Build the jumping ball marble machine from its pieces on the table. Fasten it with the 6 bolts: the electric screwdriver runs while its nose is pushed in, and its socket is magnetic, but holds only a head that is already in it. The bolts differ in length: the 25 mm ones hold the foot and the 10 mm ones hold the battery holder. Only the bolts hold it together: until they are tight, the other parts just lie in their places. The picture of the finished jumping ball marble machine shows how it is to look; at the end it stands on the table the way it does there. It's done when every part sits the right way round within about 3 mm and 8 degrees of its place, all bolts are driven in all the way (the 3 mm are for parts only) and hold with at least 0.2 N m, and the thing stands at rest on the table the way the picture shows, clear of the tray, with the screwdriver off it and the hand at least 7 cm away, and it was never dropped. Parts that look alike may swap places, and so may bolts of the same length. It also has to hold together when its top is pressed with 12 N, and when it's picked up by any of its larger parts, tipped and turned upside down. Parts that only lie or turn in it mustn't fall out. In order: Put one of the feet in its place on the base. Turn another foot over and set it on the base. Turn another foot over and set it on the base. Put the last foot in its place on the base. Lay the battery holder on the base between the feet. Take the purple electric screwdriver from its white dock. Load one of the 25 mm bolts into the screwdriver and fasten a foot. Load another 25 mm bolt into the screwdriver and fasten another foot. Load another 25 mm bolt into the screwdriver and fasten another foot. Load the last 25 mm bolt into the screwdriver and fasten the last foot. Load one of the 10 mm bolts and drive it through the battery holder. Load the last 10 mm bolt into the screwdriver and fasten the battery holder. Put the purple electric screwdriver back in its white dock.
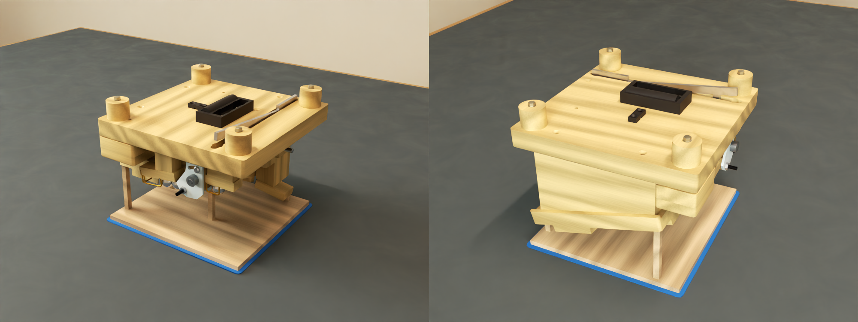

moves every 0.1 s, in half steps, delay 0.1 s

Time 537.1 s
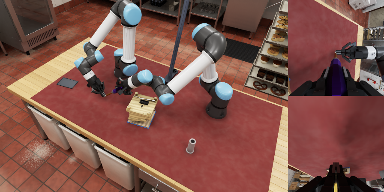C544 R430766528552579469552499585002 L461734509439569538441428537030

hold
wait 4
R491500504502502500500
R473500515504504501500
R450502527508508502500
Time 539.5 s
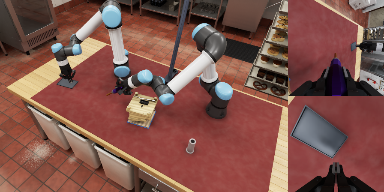C544 R357766569511599493597490522002 L461734509439569538441428537030

R424526546510520514500
R440540535508516512500
R468546516505510507500
R489540504
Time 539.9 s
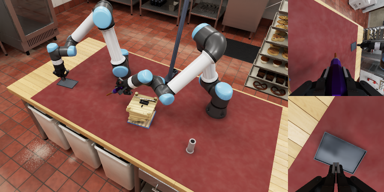C544 R341771579503600499600497507002 L461734509439569538441428537030

R498522500
R498506498
hold
hold
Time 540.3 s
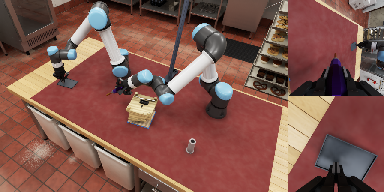C544 R340777580501600500600499505002 L461734509439569538441428537030

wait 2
R500502500
R500504500
R500506500
R500506500
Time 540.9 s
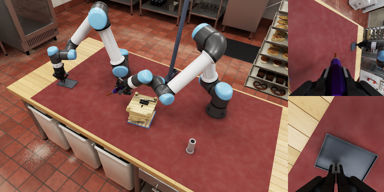C544 R340777579501600500600499505002 L461734509439569538441428537030

R502506500
R500506500
R500506500
R500506500
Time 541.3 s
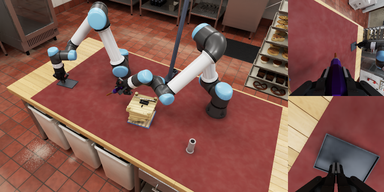C544 R340779579501600500600499505002 L461734509439569538441428537030

R500504500
R500506500
R500506502
R500506500
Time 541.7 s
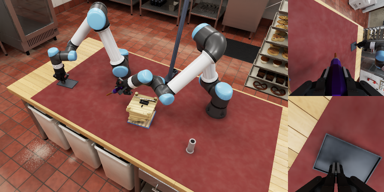C544 R340780579501600500600499505002 L461734509439569538441428537030

R500500500
hold
hold
hold
hold
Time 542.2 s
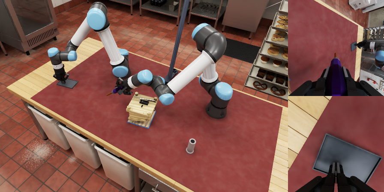C544 R340780579501600500600499505002 L461734509439569538441428537030

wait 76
R500500500500500500514
hold
hold
R500500500500500500489
hold
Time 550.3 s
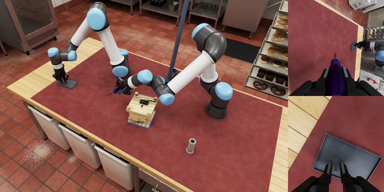C544 R340780579501600500600499505020 L461734509439569538441428537030

hold
hold
hold
hold
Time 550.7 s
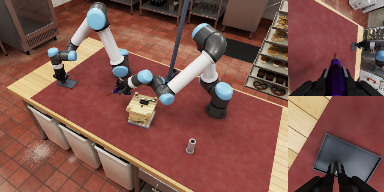C544 R340780579501600500600499505007 L461734509439569538441428537030

hold
hold
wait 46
R500498500500496500500
R502496500500490500500
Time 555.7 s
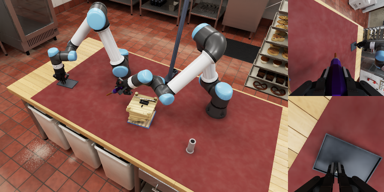C544 R340780579501600500600499505007 L461734509439569538441428537030

R502496500500492500500
hold
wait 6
R500502502
R500504502
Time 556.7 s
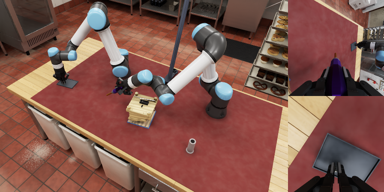C544 R340779580501600500600499510007 L461734509439569538441428537030

R498504500
R498504498
R500500500
hold
hold
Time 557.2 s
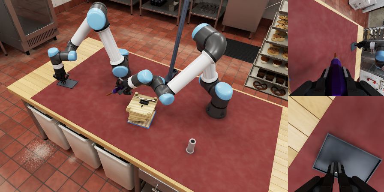C544 R340780580501600500600499510007 L461734509439569538441428537030

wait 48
R500500498
R500500498500500500493
hold
hold
hold
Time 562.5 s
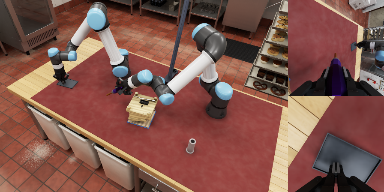C544 R340780579501600500600499510001 L461734509439569538441428537030

hold
hold
R502488500
R504464499500498500500
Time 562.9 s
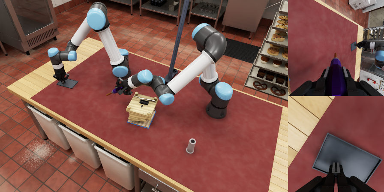C544 R340780579501600500600499510002 L461734509439569538441428537030

R518446489498494498500
R546442474495488493500
R568456462494482489500
R580476452490478486500
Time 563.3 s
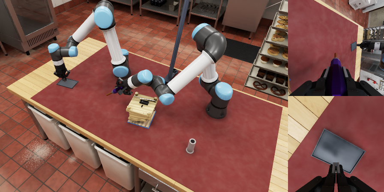C544 R347769576504600498599497516002 L461734509439569538441428537030

R587494448489476484500
R592496446487474483500
R594496447485472483500
R590496446481470484500
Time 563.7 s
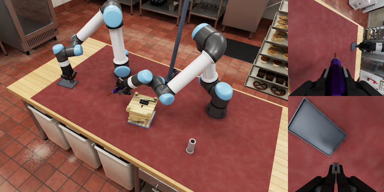C544 R368767564517598491592488537002 L461734509439569538441428537030

R590498444481468484500
R590498444481470484500
R592498446479470484500
R593500449476470485500
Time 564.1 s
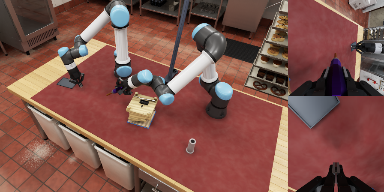C544 R385766553528595484582485556002 L461734509439569538441428537030

R591500448476472487500
R592500446476474487500
R592500446476474487500
R592502444478476490500
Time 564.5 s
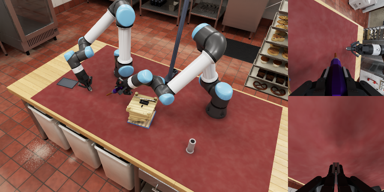C544 R405766542541588475567490574002 L461734509439569538441428537030

R588500446479480492500
R585498449481482492500
R571496457485488493500
R559498469489492494500
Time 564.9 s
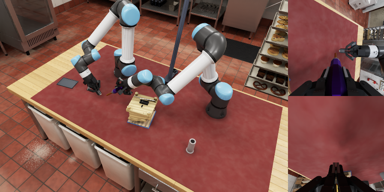C544 R425766531550581471554497584002 L461734509439569538441428537030

R538500481493496497500
R516500491496498499500
hold
hold
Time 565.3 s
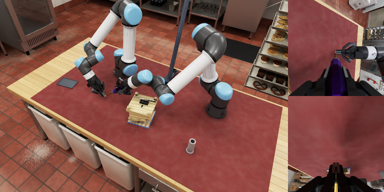C544 R430766528552580469553499585002 L461734509439569538441428537030

hold
hold
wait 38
R505494497
R509490494
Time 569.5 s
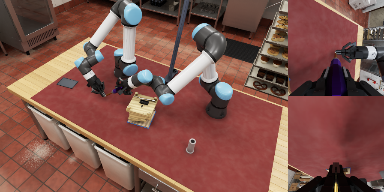C544 R430766528552580469553499585002 L461734509439569538441428537030

R510488492
R507490493
R507492495
R505492497
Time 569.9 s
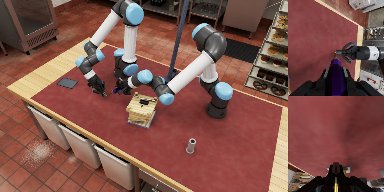C544 R432764526551580469553499585002 L461734509439569538441428537030

R504492499
R504494499
R505496497
hold
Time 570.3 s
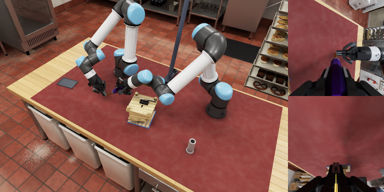C544 R433762526552580469553499585002 L461734509439569538441428537030

R501498496
R501496496
R502498498
R504500501
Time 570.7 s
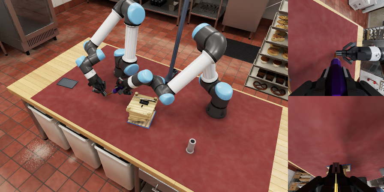C544 R433762525551580469552499585002 L461734509438569537441428537030

hold
R502498502
R500496502
R498496500
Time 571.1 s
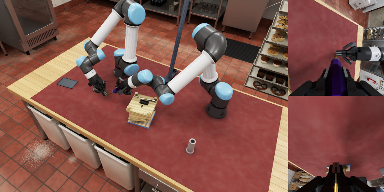C544 R433762526551580469553499585002 L461734509439569538441428537030

R499500496
hold
hold
R504498501
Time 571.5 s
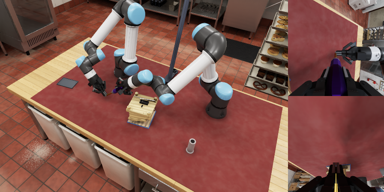C544 R433762526551580469552499585002 L461734509438569537441428537030

R506496499
R507494497
R507492497
R507492497
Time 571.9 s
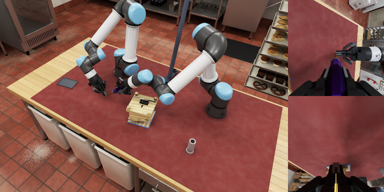C544 R434761525551580469553499585002 L461734509439569538441428537030

R505494497
hold
hold
R500500500
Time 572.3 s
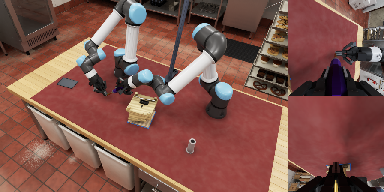C544 R434761525551580469553499585002 L461733509439569538441428537030

hold
hold
hold
hold
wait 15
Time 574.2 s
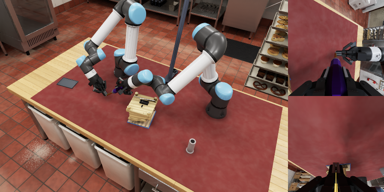C544 R434761525551580469553499585001 L461734509439569538441428537030

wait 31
R502498498498500498514
R502498498498500498506
hold
R500500502
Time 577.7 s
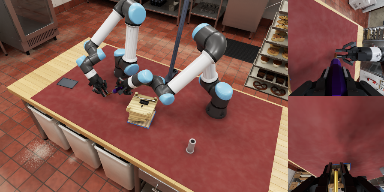C544 R434761525552580469553499585014 L461734509439569538441428537030

hold
hold
R496492501500496502500 L507490495
R489472506498492508500 L521474488500500500500
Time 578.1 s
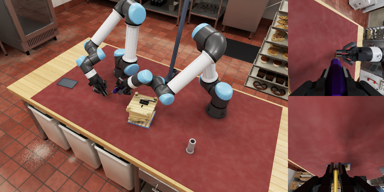C544 R434761525552579469552499585012 L461734509439569538441428537030

R486458510495480517500 L536454481497500495500
R492454509489464526500 L552436475494500489500
R499456504487454534500 L560428475489500482500
R504458503489448537500 L563430478486500477500
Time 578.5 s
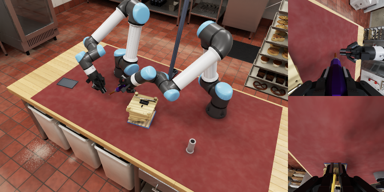C544 R432753527547584472538509592012 L468726505441572536439431538030

R506462499491446535528 L563440482483500472500
R506464499494446533500 L560446487481500470500
R504466499494444533500 L557450491479500470500
R505466497496442532500 L556452493480500468500
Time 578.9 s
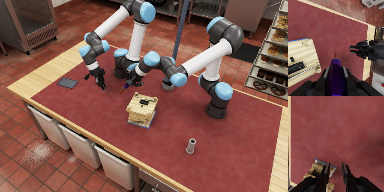C544 R433745527533593481496521598042 L481713502456585527427448545030

R507468497501442529500 L556456493482500468500
R506466499503442529500 L556458493482500468500
R506464499503442527500 L556464493482500468500
R509462498506442523500 L559468491481500470500
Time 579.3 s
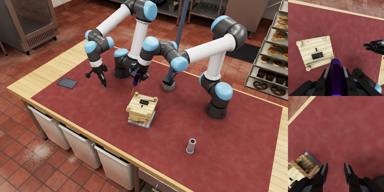C544 R434738527517598491450517585040 L493703500476596514418472550030

R509460498508446522500 L557484491485500475500
R509462496509452518500 L553510490488500479500
R507468495506466513500 L542532492493500484500
R505484497503484505500 L521542496496500491500
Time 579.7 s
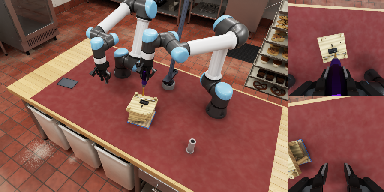C544 R436729526503600499419503558040 L505701498494600503415494552030

R502496500502496500500 L504534499
L500518502
L500502502
hold
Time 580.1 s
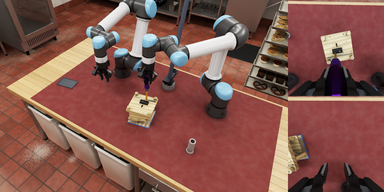C544 R437727526500600501415500552040 L508708498498600501415498552030

hold
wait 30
L500502498
L500510498
L501514496
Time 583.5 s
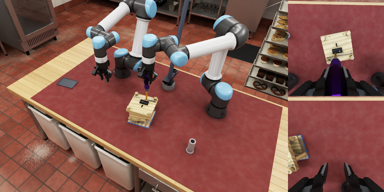C544 R436727526501600501415500552040 L508708498498600501415498552030

L498508498
hold
L500498500
hold
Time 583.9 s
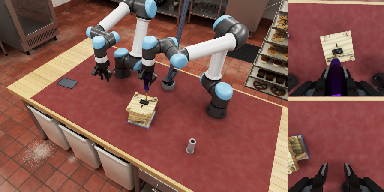C544 R436727526501600501415500552040 L508710497498600501415498552030

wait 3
L500502500
L500504500
L500506500
L500504500
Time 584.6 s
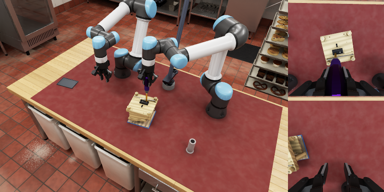C544 R436727526501600501415500552040 L508711497498600501415498552030

L500504500
L500504500
L500506500
L500504500
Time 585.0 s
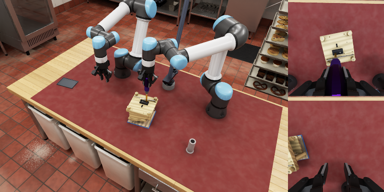C544 R436727526501600501415500552040 L508713497498600501415498552030

L500498500
hold
hold
hold
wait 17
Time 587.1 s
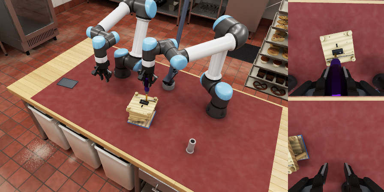C544 R436727526501600501415500552040 L508713497498600501415498552030

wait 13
L500502500
L500510500
L500516500
L500514500
hold
hold
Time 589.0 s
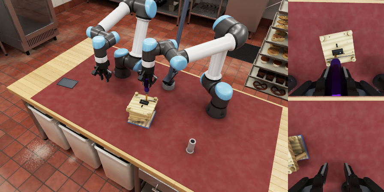C544 R436727526501600501415500552040 L508714497499600501415498552030

L500508500
hold
hold
hold
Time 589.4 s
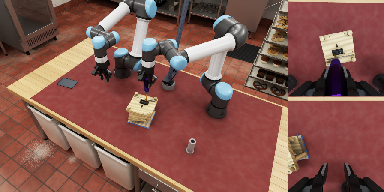C544 R436727526501600501415500552040 L508714497499600501415498552030

L500510500
hold
L500508500
hold
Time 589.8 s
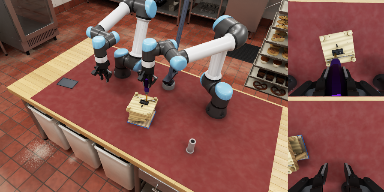C544 R436727526501600501415500552040 L508714497499600501415498552030

hold
hold
L500510500
hold
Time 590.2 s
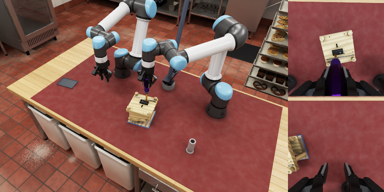C544 R436727526501600501415500552040 L508714497499600501415498552030

hold
hold
hold
hold
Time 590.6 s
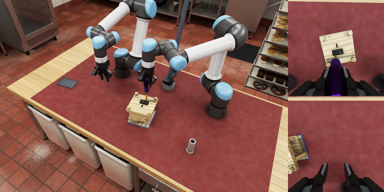C544 R436727526501600501415500552040 L508714497499600501415498552030

hold
hold
hold
hold
